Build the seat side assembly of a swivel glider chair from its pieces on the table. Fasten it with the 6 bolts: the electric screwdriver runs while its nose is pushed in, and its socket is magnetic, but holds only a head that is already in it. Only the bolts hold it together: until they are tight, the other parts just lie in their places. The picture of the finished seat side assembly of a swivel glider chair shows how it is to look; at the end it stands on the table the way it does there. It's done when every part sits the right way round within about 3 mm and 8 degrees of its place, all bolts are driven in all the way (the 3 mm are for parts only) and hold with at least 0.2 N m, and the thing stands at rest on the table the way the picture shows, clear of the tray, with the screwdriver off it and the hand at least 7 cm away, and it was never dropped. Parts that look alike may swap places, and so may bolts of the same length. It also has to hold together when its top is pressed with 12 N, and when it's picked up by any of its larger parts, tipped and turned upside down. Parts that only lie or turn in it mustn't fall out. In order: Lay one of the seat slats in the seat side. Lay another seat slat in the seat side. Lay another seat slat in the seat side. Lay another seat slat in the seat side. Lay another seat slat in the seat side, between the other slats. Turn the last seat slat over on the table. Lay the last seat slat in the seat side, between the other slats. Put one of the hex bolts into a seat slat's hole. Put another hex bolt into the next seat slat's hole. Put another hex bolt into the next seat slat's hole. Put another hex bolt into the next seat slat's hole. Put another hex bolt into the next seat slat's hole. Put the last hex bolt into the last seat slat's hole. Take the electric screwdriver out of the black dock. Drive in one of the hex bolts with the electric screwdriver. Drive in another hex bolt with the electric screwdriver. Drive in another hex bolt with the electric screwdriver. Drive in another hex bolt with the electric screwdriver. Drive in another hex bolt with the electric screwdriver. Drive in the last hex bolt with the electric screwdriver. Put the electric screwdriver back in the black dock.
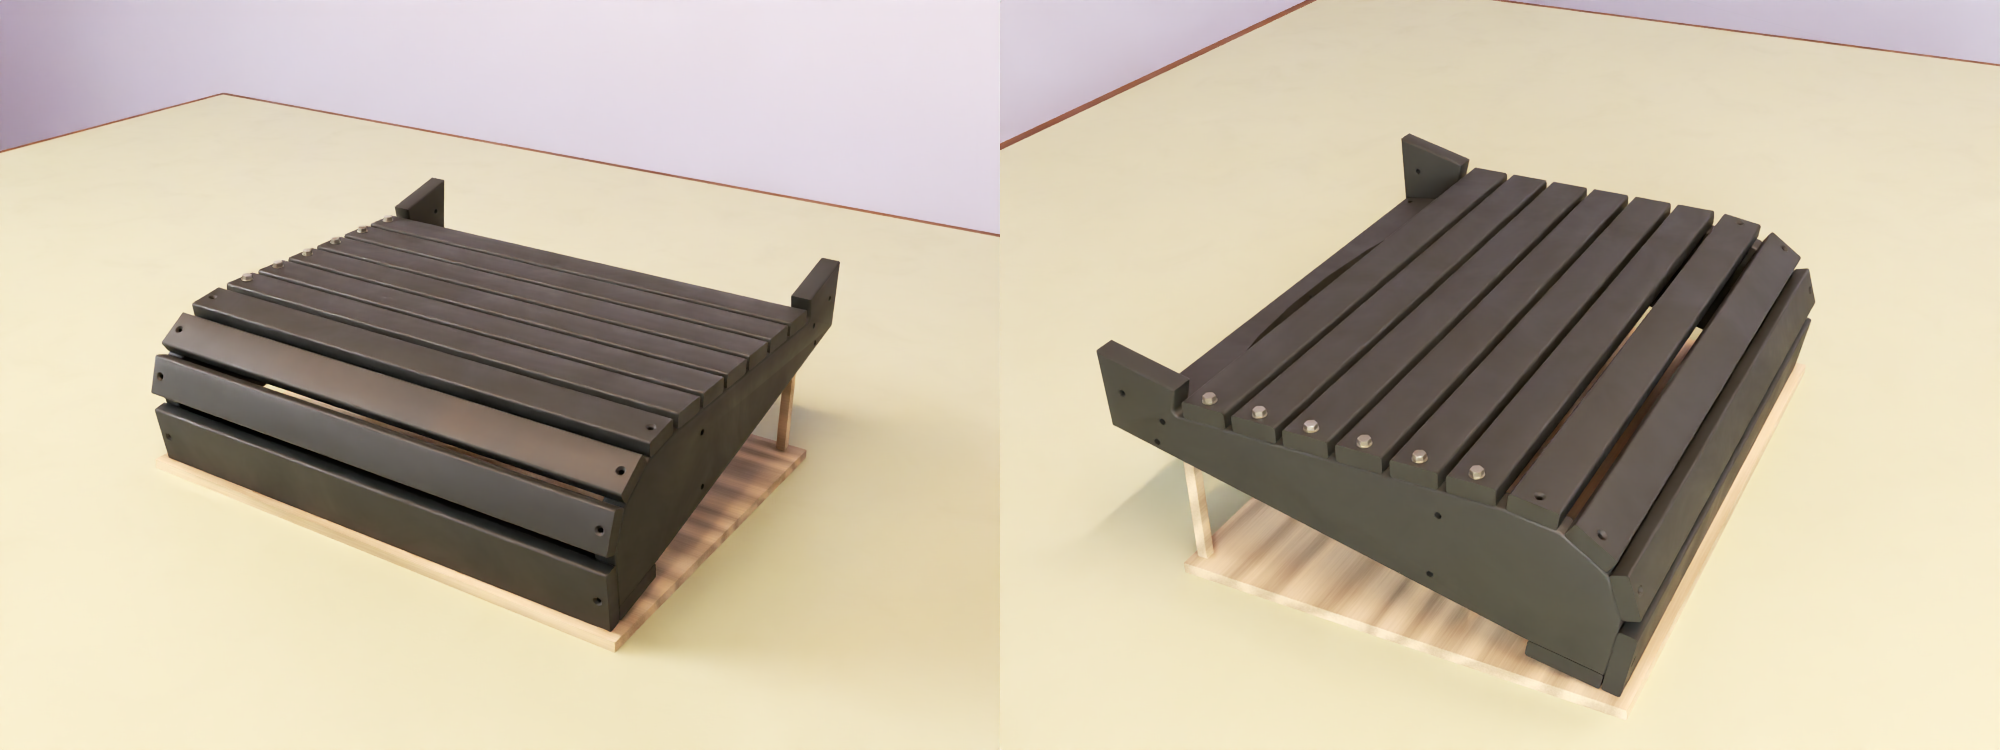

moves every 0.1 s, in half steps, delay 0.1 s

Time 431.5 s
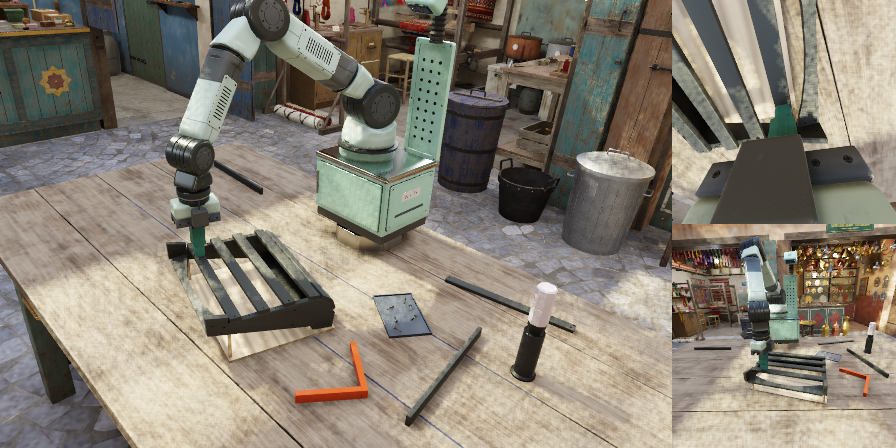C527 R430651500500600500412500452000e461531544

R482498535
R487502523
R493506510
R498506504
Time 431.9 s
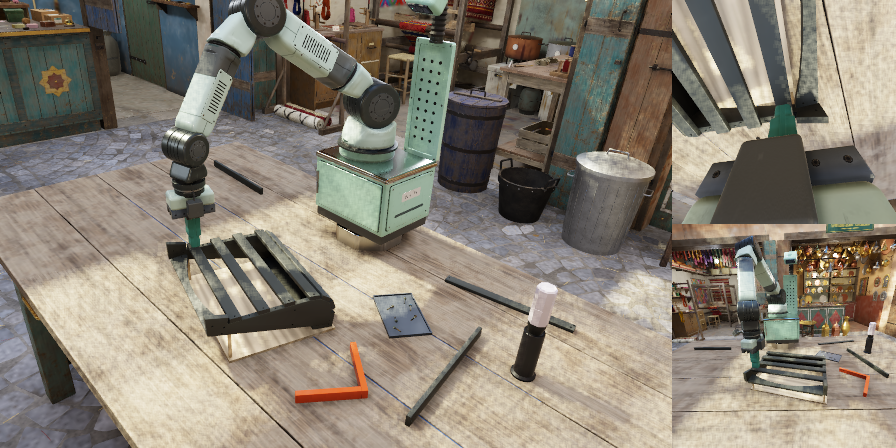C527 R426650507500600500412500452000e460530549

hold
hold
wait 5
R500502500
R500506500
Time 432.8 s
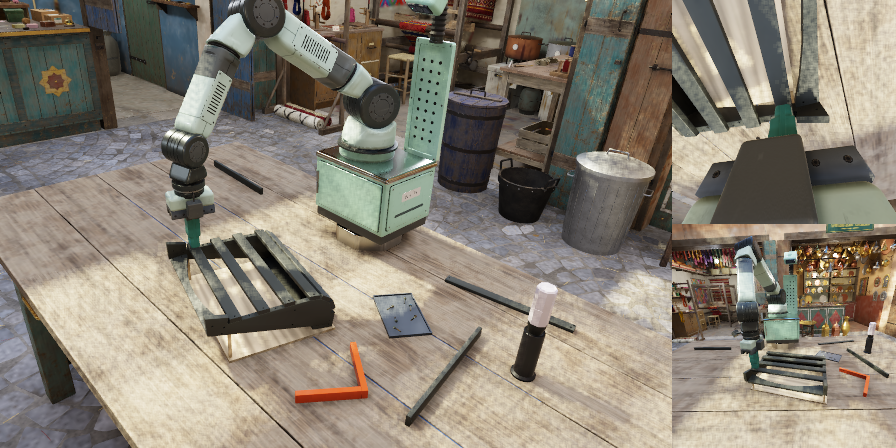C527 R426651508500600500412500452000e459530549

R500508500
R500506500
R500506500
hold
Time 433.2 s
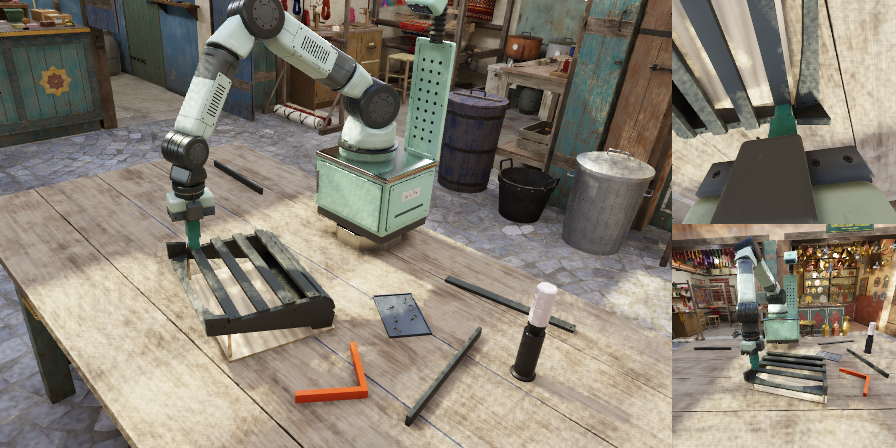C527 R426652508500600500412500452000e459531549

R500504500
R498504502
hold
R498502500
R498502498
hold
R502504498
hold
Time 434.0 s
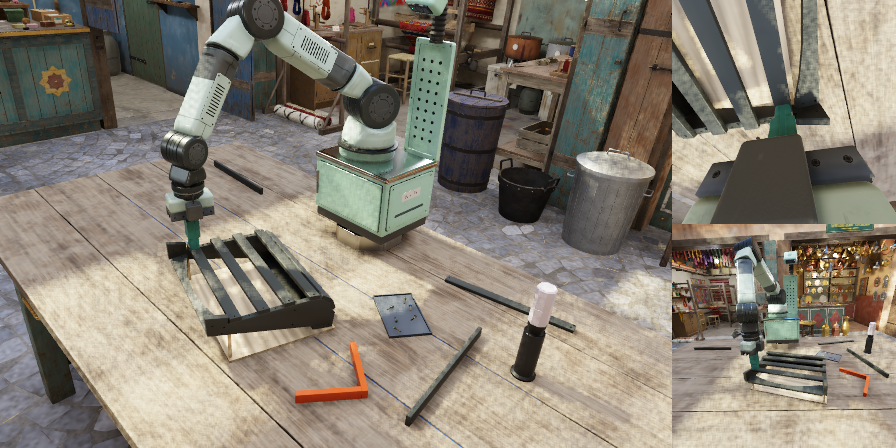C527 R426652508500600500412500452000e459531549

R504502500
R504502502
R500502504
hold
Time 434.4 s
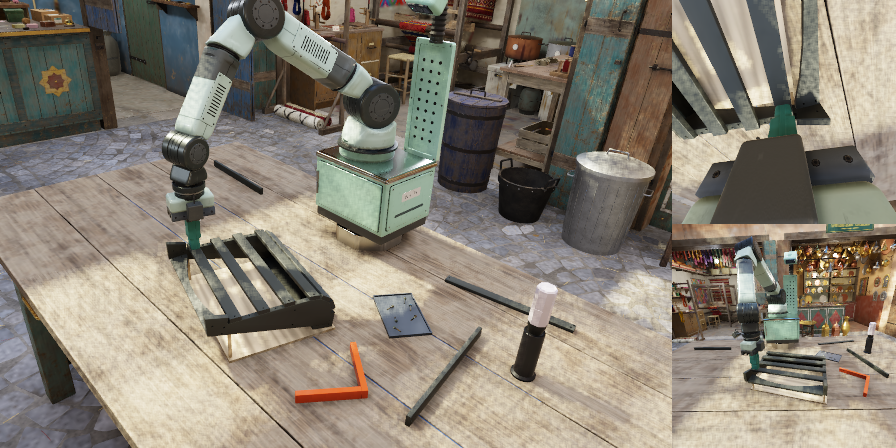C527 R426652508499600500412500452000e459531548

R498504502
R498504500
R500502500500500500500
hold
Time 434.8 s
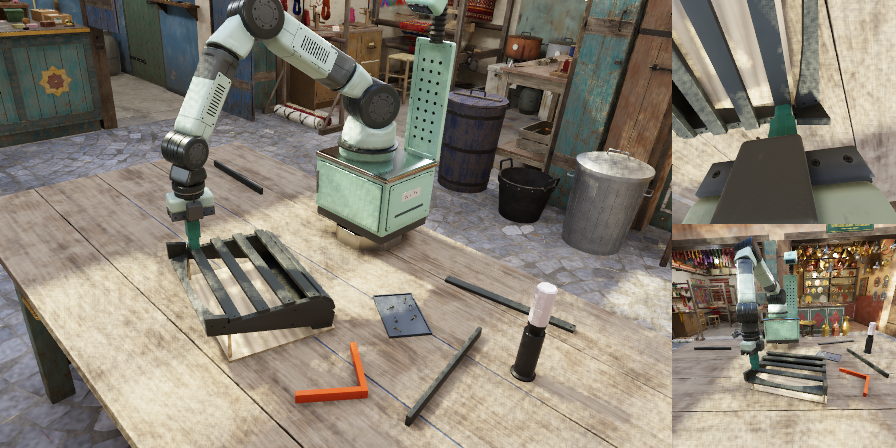C527 R426652508500600500412500452000e459531549

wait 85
R502488498
R506470498500498500540
R523462489500498500540
R545468476500496500540
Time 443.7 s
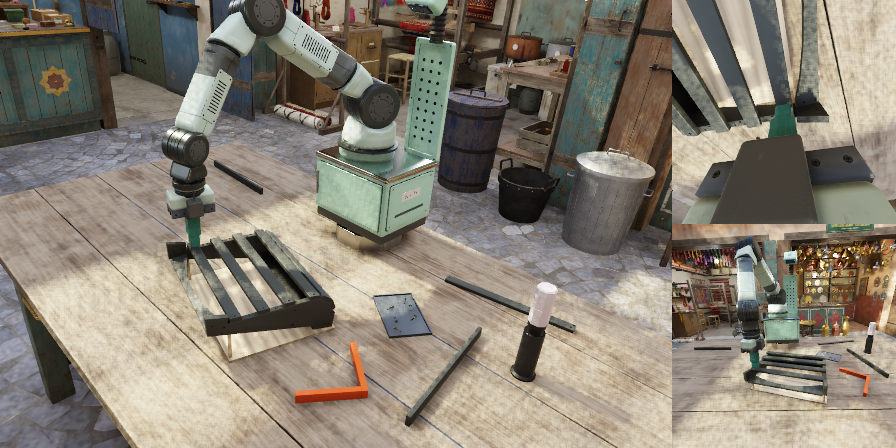C527 R427649508500600500412500452000e460529549

R566476464500494500540
R580482460500494500529
R586488459500492500500
R590488455500492500500
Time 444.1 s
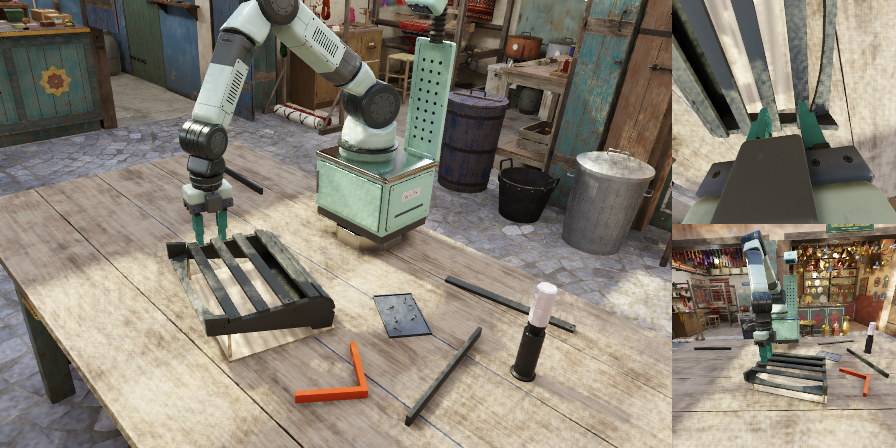C527 R440644501500600500414499449047e468522546

R588488453500492500500
R588488451500492498500
R588490453500494498500
R594492451500494500500
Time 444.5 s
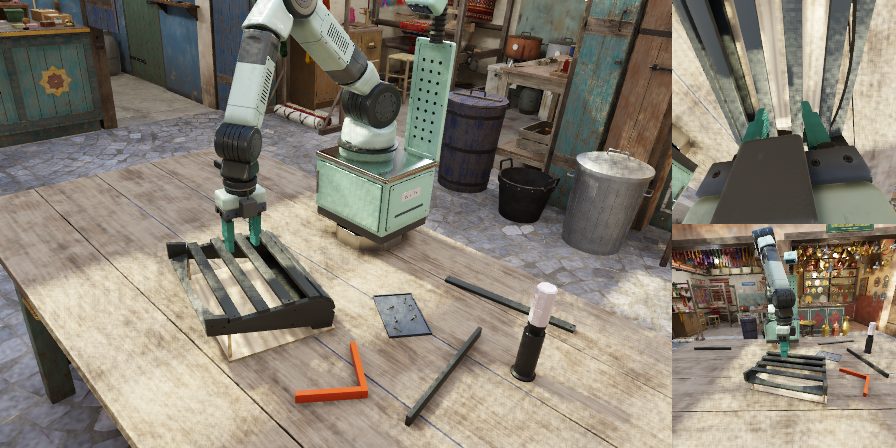C527 R459641491500600500417499444048e477519538

R590496453500492500500
R590498455500492500500
R590500455500492500500
R588502455500492500500
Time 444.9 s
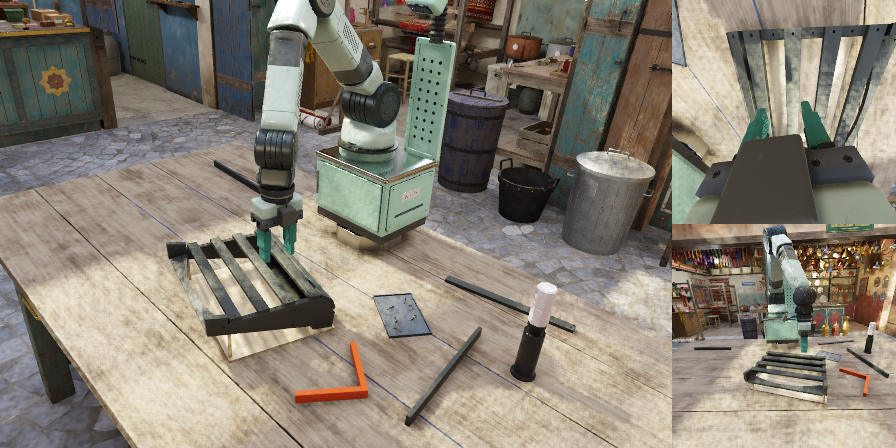C527 R479640480499600500421499439048e487517530

R590500453500492498500
R588496451500492498500
R586498453500492500500
R590500453500492500500
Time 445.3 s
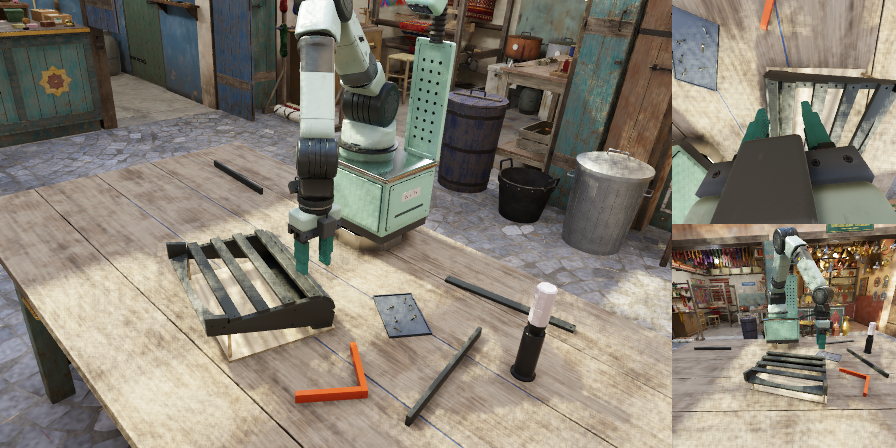C527 R498640470500600500424500435048e497519523

R590500453500494500500
R590500451500494500500
R588508451500492500500
R588514451498492500500
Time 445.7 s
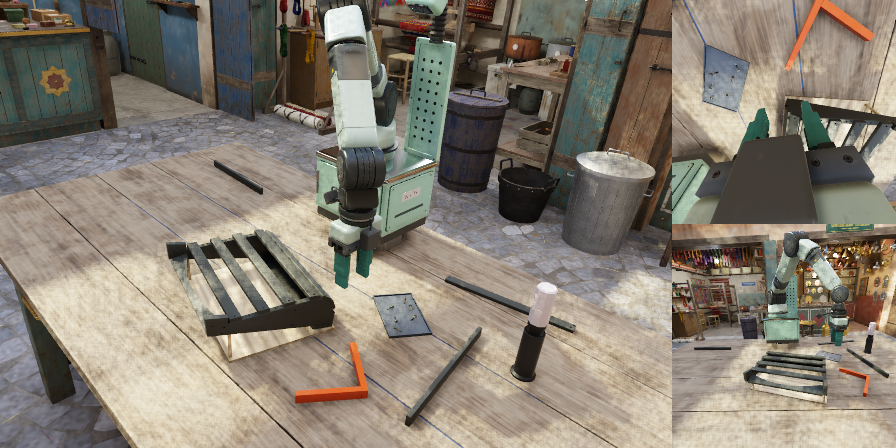C527 R517640460500600500428500431048e507522515

R584522455498492500500
R588530455500492498500
R584538457500494498500
R580542458500494500500
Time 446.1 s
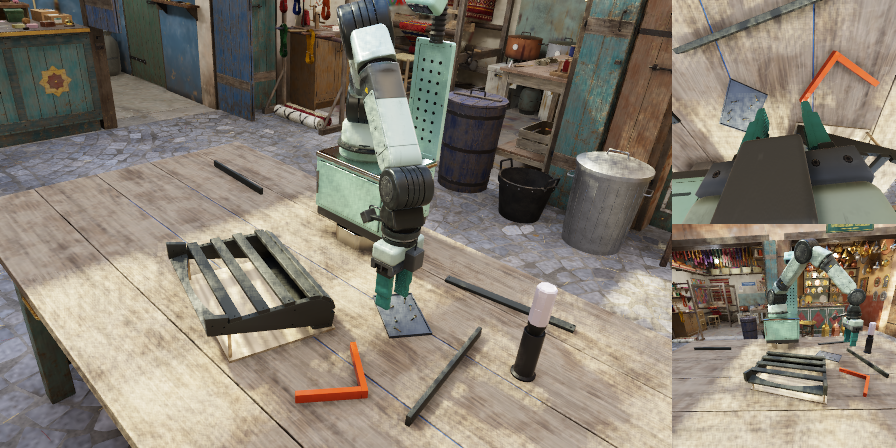C527 R536644449500600500432500426048e517530506

R580548460498492500500
R576550462498494500500
R574552462500494500500
R568548464500494500500
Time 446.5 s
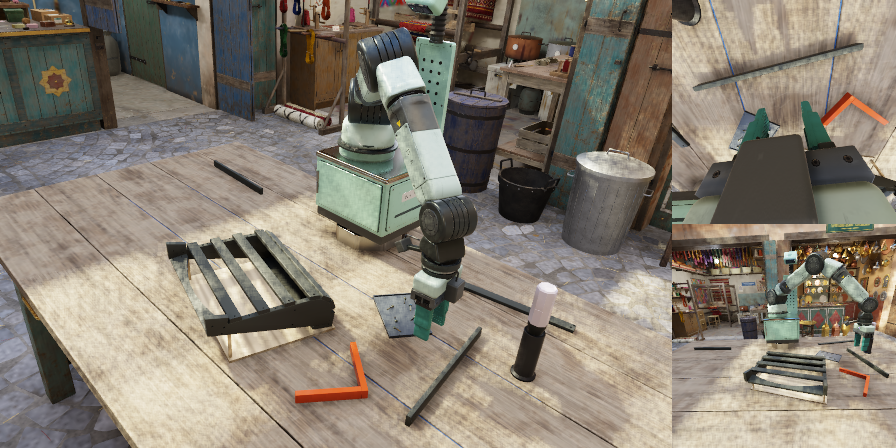C527 R553654440500600500436500423048e528544498

R561542471498494500500
R553538477
R531530484
R516524491500498498500
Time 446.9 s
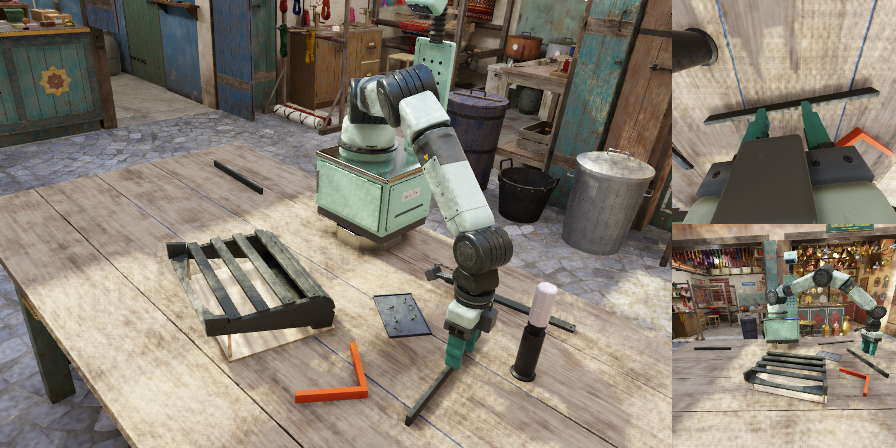C527 R567664434499600500439500421048e538558493

R504514496
hold
R500500500
R500500500
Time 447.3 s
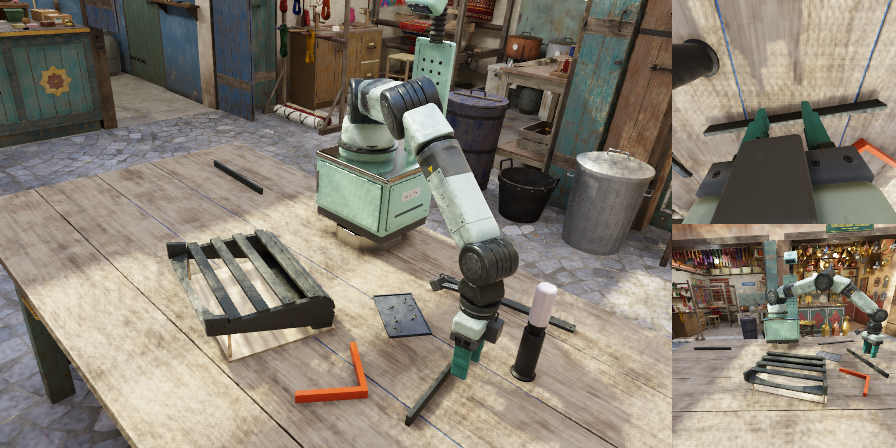C527 R569667433500600500440500420048e539562492

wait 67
R500508500
R498520500
R494530502
R492530504
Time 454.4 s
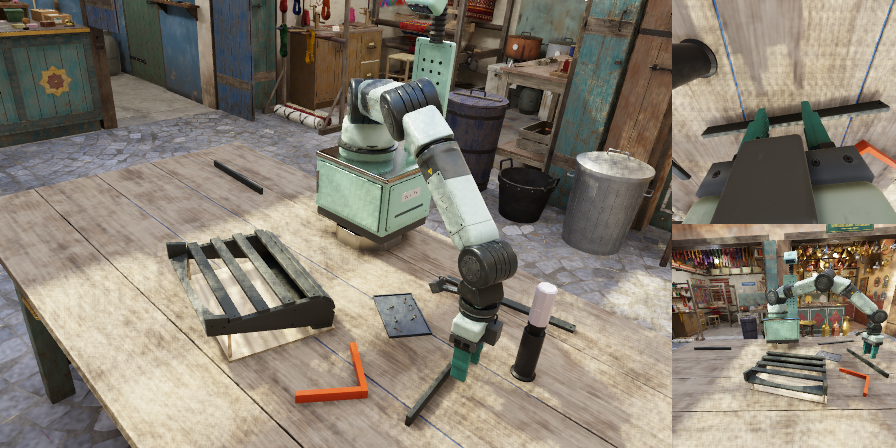C527 R568669433500600500439500420048e539563492

R490520507
R490506507
R490498507
R490494505
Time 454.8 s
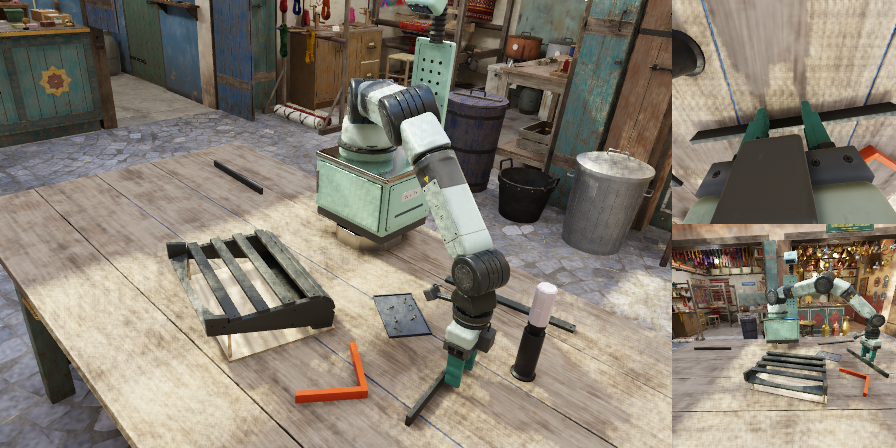C527 R567674434500600500440500420048e538565492

R490496507
R492496506
R492496508
R490494509
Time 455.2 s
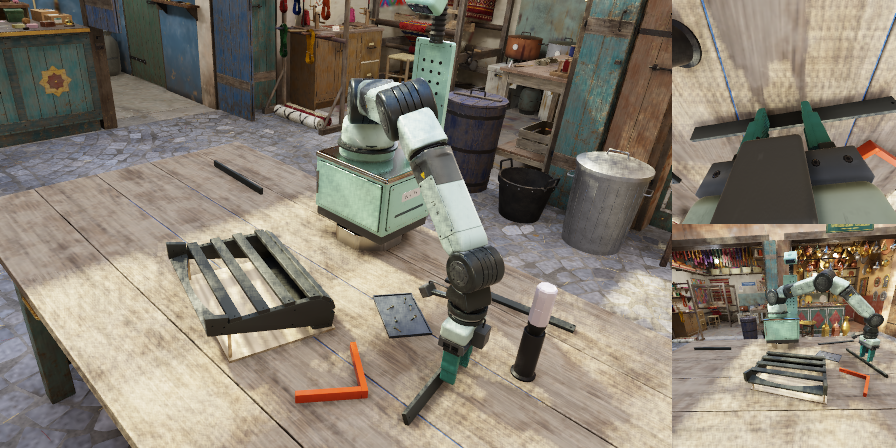C527 R565673435500600500439500420048e537562492

R488490507
R492486506
R496486504
R498492502
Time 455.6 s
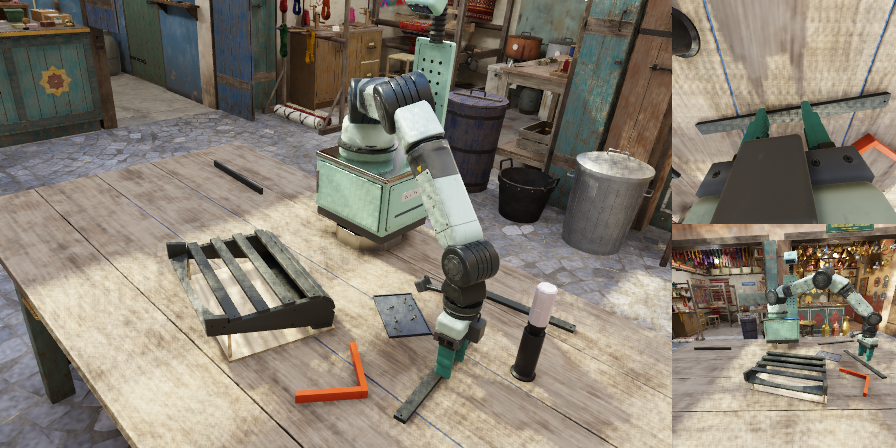C527 R563671437500600500440500420048e535559493

hold
hold
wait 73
R500486500500504500500
R502468502500508500500
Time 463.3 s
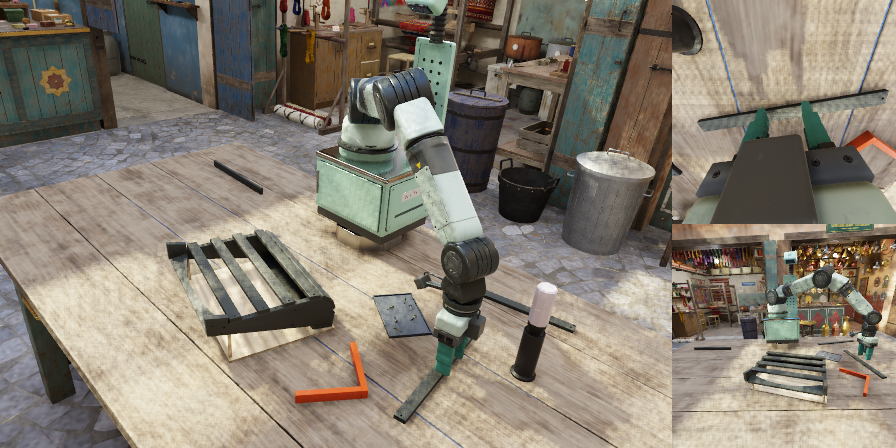C527 R562670437500600500439500420048e535558493

R504466508500522500500
R509476518500540500500
R511488527500560500500
R514496533500574500500
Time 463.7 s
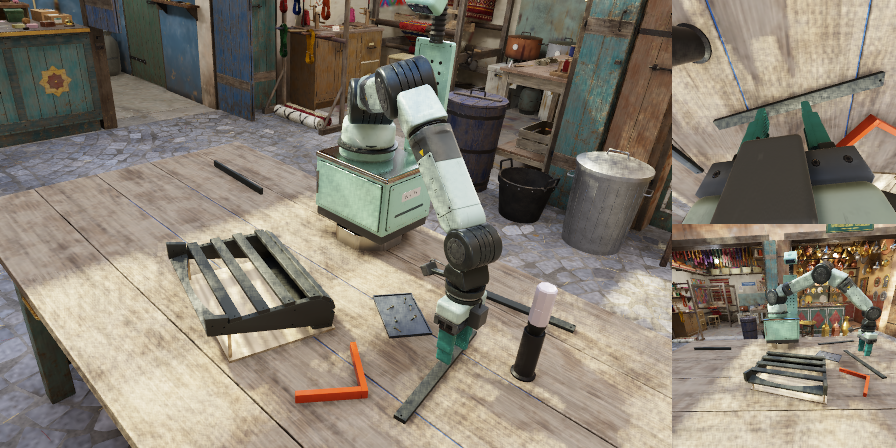C527 R563664439500600500427500432048e536552495

R518502533500580500500
R520504533500582500500
R520506535502584500500
R518506535502582500500
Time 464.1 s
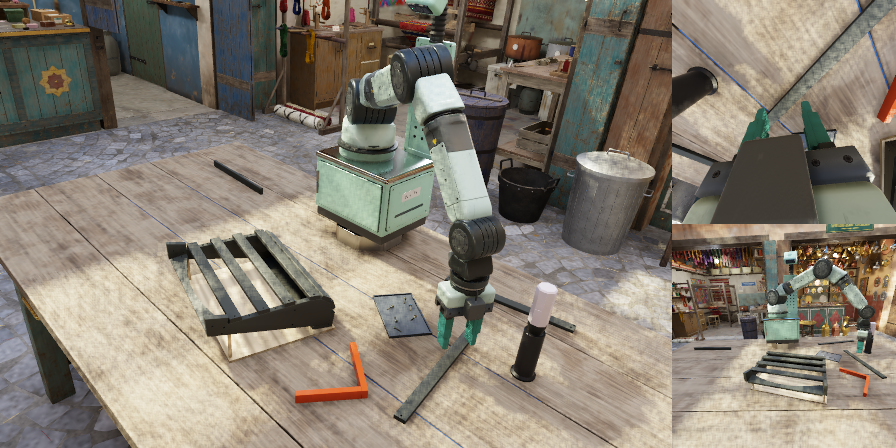C527 R567664446500600499401500484048e544546498

R516508533500580500500
R514510533500574500500
R511518527500560500500
R509528518500542500500
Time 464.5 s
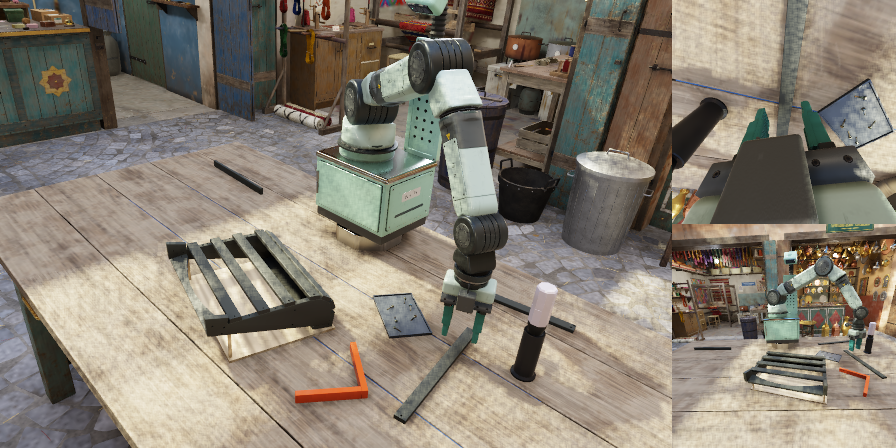C527 R571666454500600500409500542048e553543502

R507532512500526500500
R502528506
R502518502500502500500
hold
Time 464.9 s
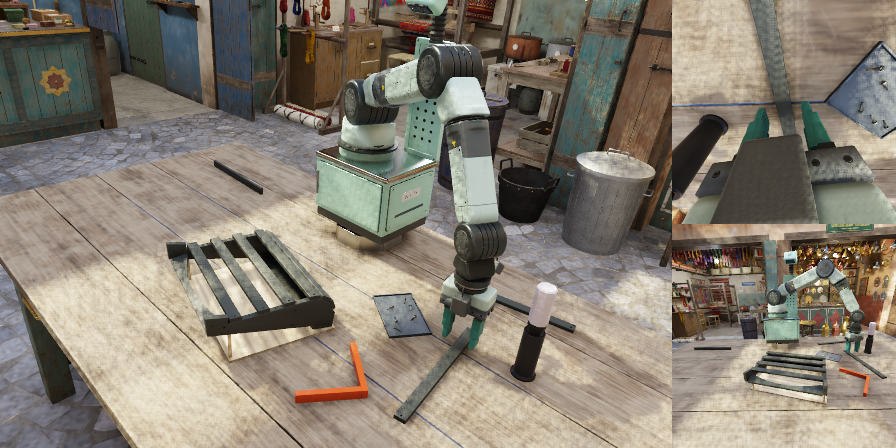C527 R572672456500600500420500560048e557547502

hold
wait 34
R498502500500500500492
R498504498
R496506496
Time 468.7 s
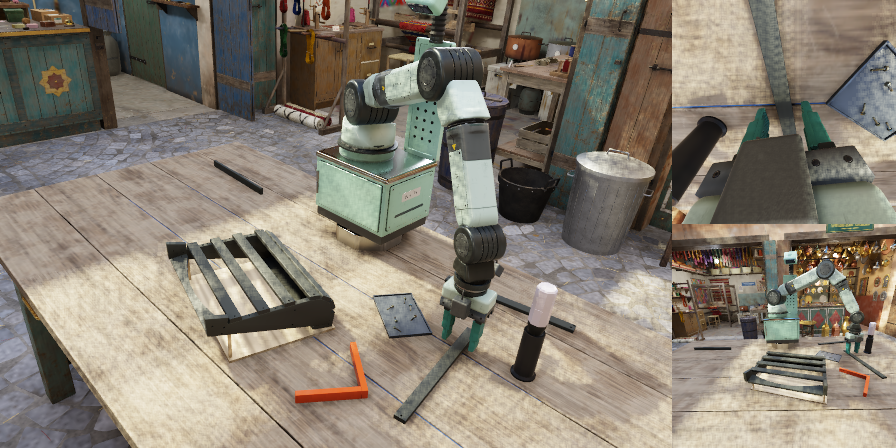C527 R572672456500600500420500561048e557547502

R496508494
R496510494
R496510494
R496508494
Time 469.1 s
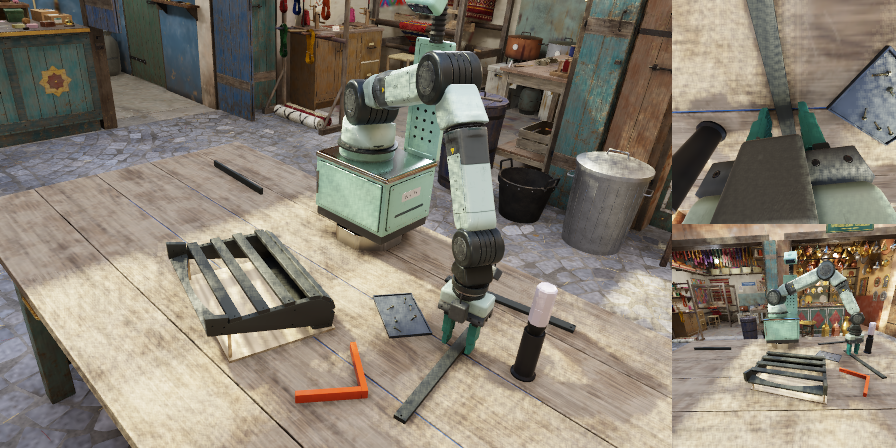C527 R571674455500600500420500561040e557549501

R496508494
R496508494
R496508496
R498508498
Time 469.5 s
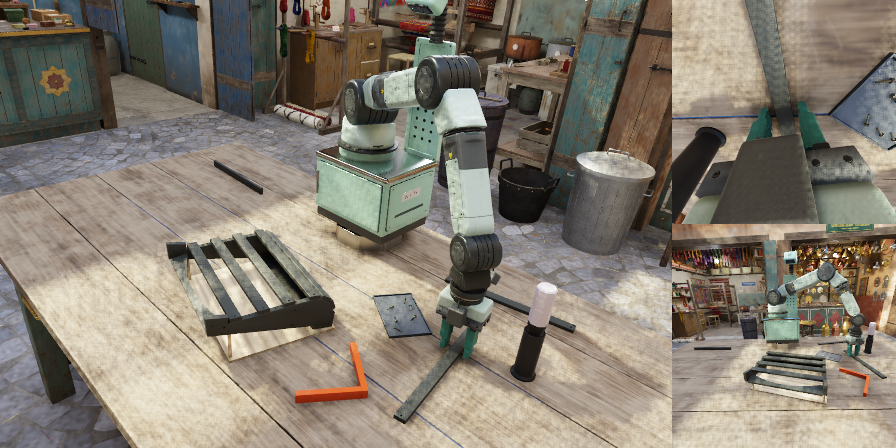C527 R570676454500600500420500561040e556551500

R500506500
R502504500
R502504500
R500500500
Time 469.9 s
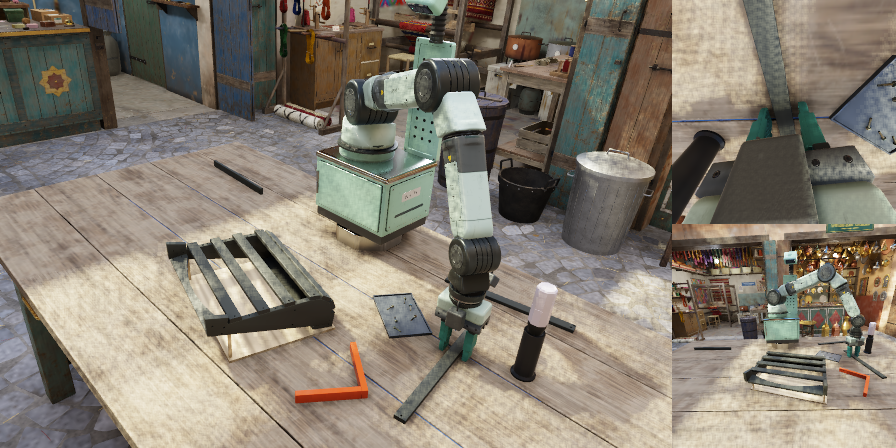C527 R570677454500600500420500561040e556552499

hold
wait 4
R500498500
R502492500
R502490500500500500470
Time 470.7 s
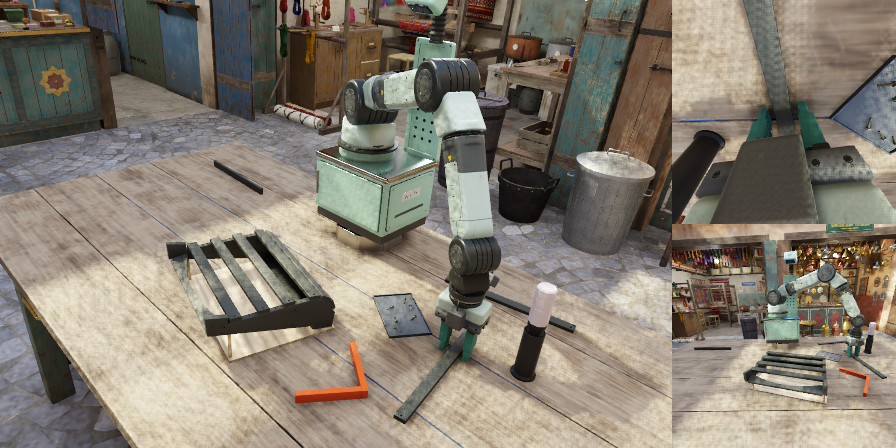C527 R570677454500600500420500561040e556552499

hold
hold
hold
hold
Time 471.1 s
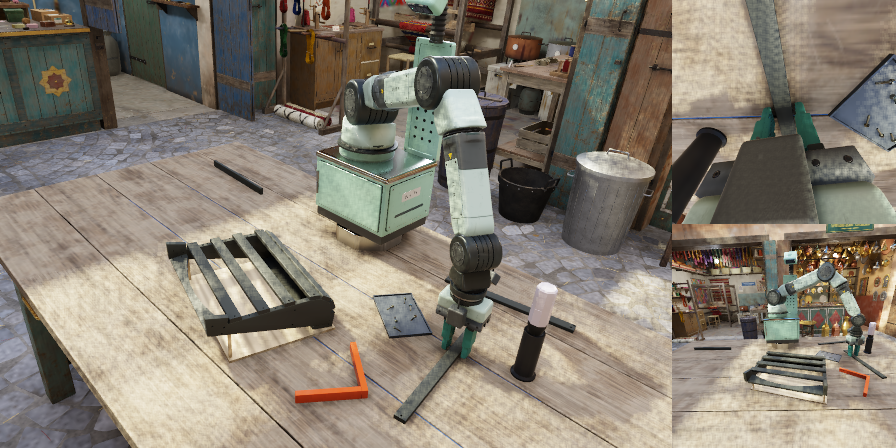C527 R570676454500600500420500561025e556551500

hold
hold
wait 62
R498488502
R496468502
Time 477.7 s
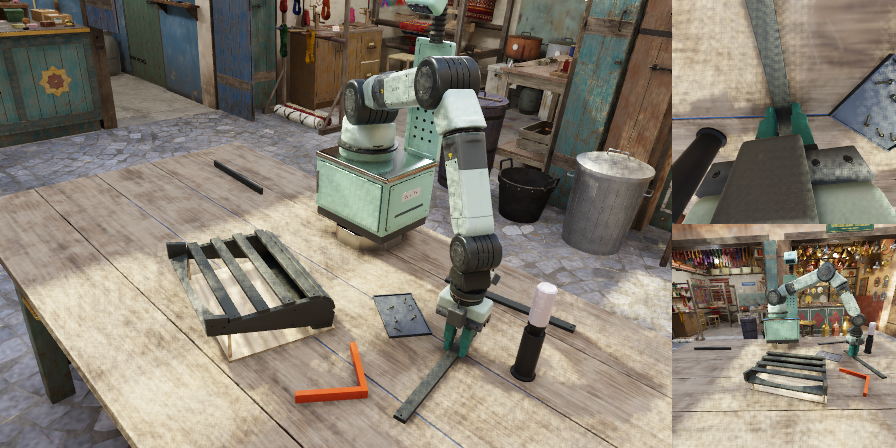C527 R570676454500600500420500561023e556551500

R484448507500498500500
R469436512500494500500
R449432521500488500500
R433438528502484502500
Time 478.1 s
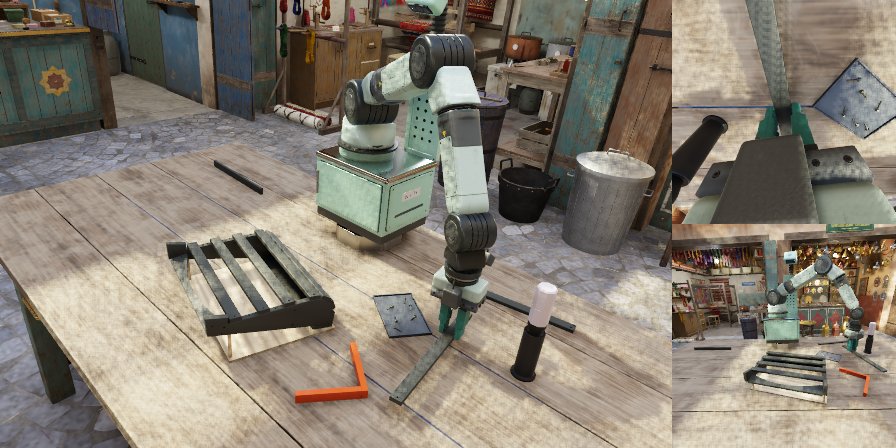C527 R565664456500600499418501558023e553542503

R424442530502482502500
R421442528500482500500
R423442528500482500500
R420442532500482500500
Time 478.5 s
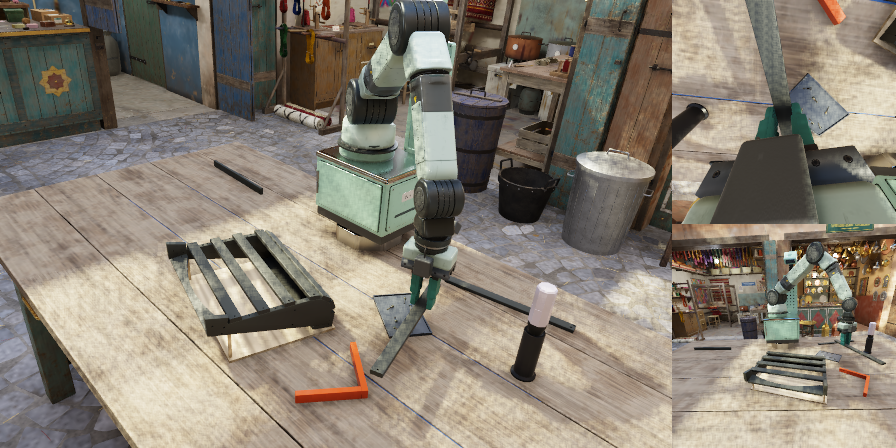C527 R549651462500600499411500546023e541528508

R420452536502482502500
R416460539500480502500
R414472541500476500500
R416482543500476500500
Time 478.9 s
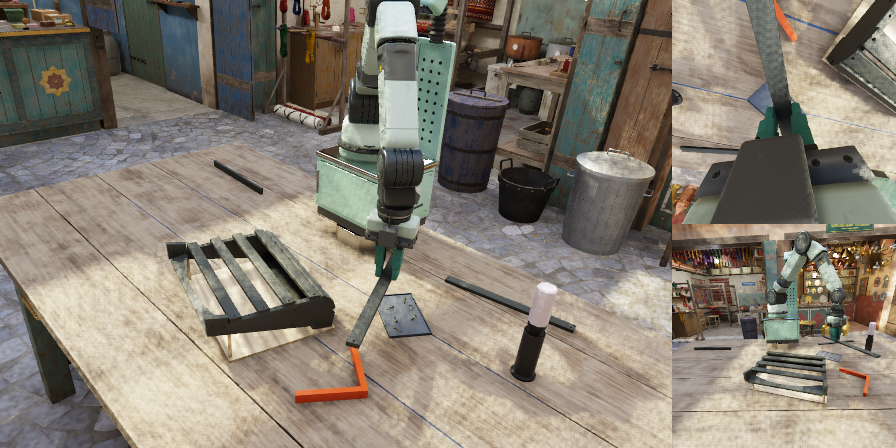C527 R531641470500600499405500532023e528517517

R412490547500474500500
R412498549500474500500
R414502549502474502500
R417500551500472502500
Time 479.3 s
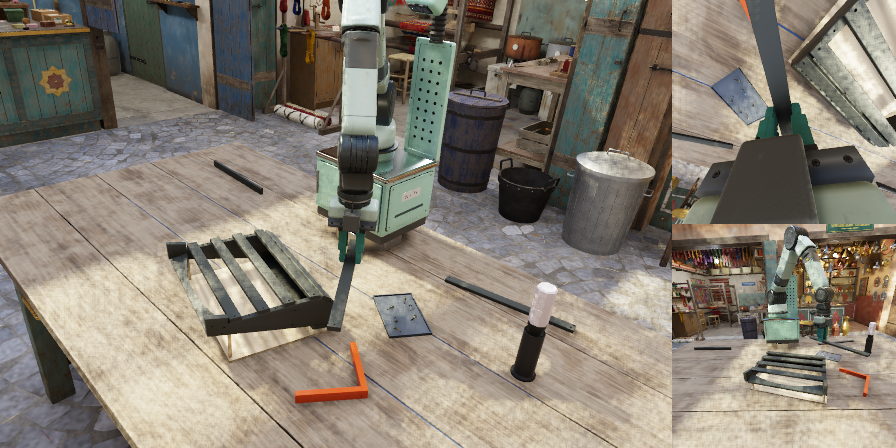C527 R512640481500600500401500513023e515512523

R419498550500472500500
R419500550500472500500
R421502550500470500500
R419502550500470500500
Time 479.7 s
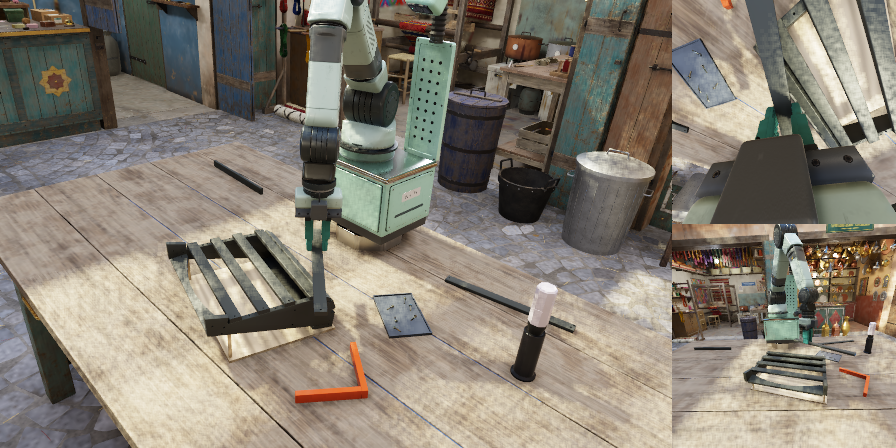C527 R495640492500600500400500491023e502510530

R419502550500470502500
R418502548500470502500
R418504548500470500500
R422506544500472500500
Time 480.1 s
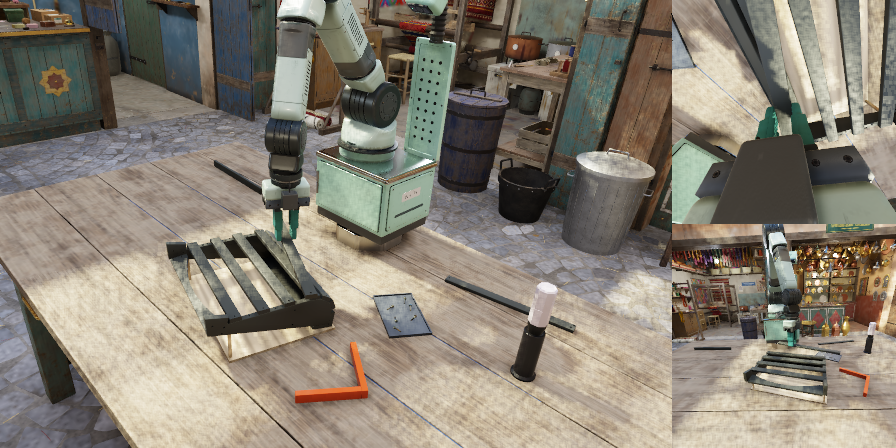C527 R477640503500600500405500468023e490510539

R436514535500476500500
R451526527500482500500
R471530518500490500500
R488528509
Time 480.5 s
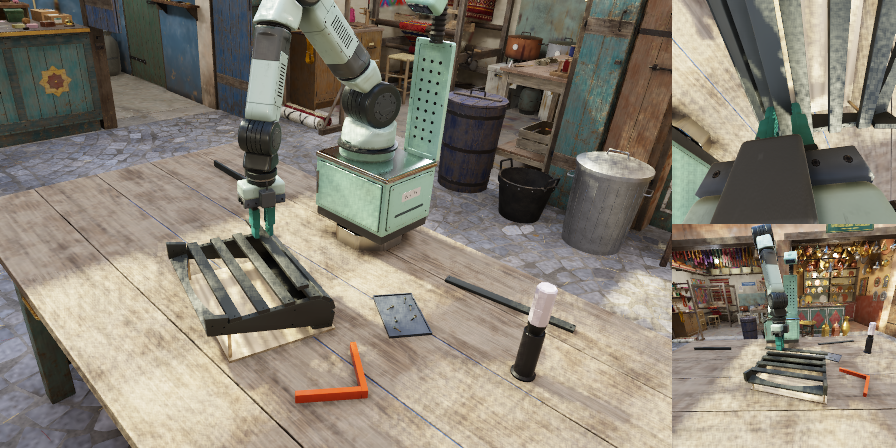C527 R464645510500600500412500453023e480513545

R498518502500498502500
hold
hold
hold
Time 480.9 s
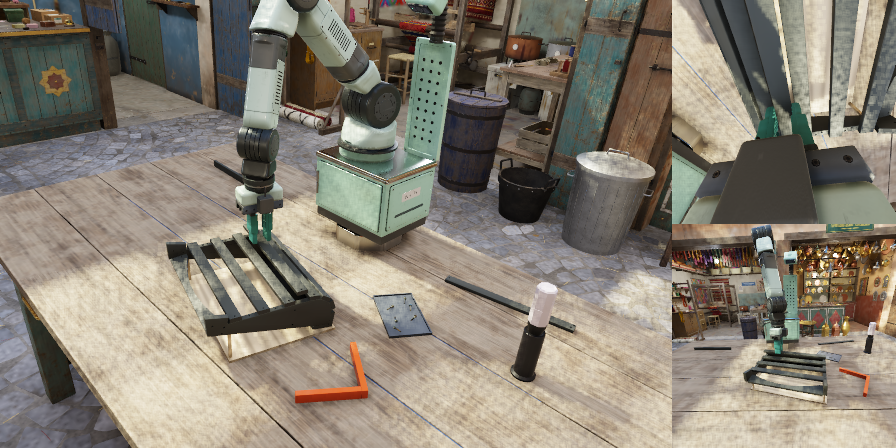C527 R464648511499600500412499452023e478515543

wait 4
R500500500498500498500
hold
hold
hold
